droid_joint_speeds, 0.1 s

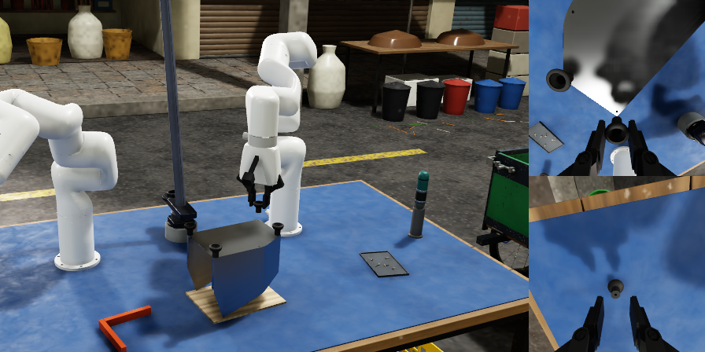R joints -17 37 -27 95 20 53 -131, 518 -708 81, 0 -1 -100, -98 17 0, 34. L joints 16 -25 20 137 9 67 -14, 333 104 245, 0 -1 -100, -71 -71 1, 29. Camera 1767 -600 882, -84 42 -34, 43 90 5

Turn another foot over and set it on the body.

[0.00, 0.00, 0.00, 0.00, 0.00, 0.00, 0.00, 0.62, 0.00, 0.00, 0.00, 0.00, 0.00, 0.00, 0.00, 1.00]
